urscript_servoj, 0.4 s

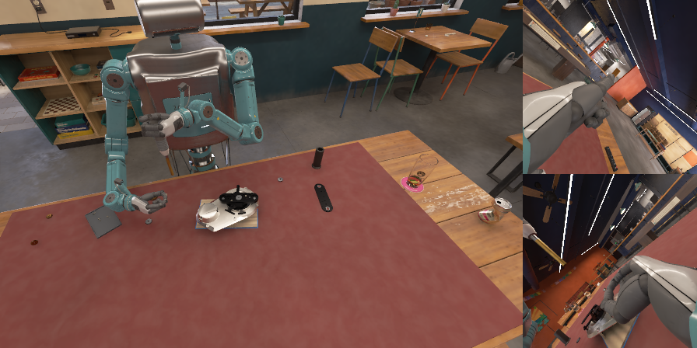R joints 9 21 -6 79 125 -64 -17, 437 -143 136, -17 98 9, 98 16 10, 0, tips 18 41 106, 19 53 107, 7 45 62. L joints 43 1 -46 119 21 -46 105, 431 -160 445, -8 -99 7, -100 8 -2, 0, tips 66 -95 79, 22 -36 70, 5 -34 67. Torso joints 314. Base. Camera 1103 17 850, -67 21 -71, 29 96 1
servoj([0.1512, 0.3621, -0.0965, 1.3732, 2.1862, -1.1154, -0.3046]) # right
rq_move(255) # right
set_thumb([0.018, 0.041, 0.106]) # right
set_index([0.019, 0.053, 0.107]) # right
set_middle([0.007, 0.045, 0.062]) # right
servoj([0.7580, 0.0210, -0.7946, 2.0755, 0.3656, -0.7997, 1.8247]) # left
rq_move(255) # left
set_thumb([0.066, -0.095, 0.079]) # left
set_index([0.022, -0.036, 0.070]) # left
set_middle([0.005, -0.034, 0.067]) # left
set_torso([0.314])
set_base([0.000, 0.000, 0.0000])

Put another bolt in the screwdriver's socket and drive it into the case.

servoj([0.0756, 0.2713, -0.0966, 1.4600, 2.1980, -0.9868, -0.2430]) # right
set_thumb([0.019, 0.046, 0.104]) # right
set_index([0.020, 0.049, 0.105]) # right
set_middle([0.007, 0.045, 0.063]) # right
servoj([0.8108, -0.0368, -0.8265, 2.0249, 0.3295, -0.8200, 1.8584]) # left
set_thumb([0.064, -0.096, 0.079]) # left
set_index([0.022, -0.038, 0.065]) # left
set_middle([0.005, -0.037, 0.060]) # left
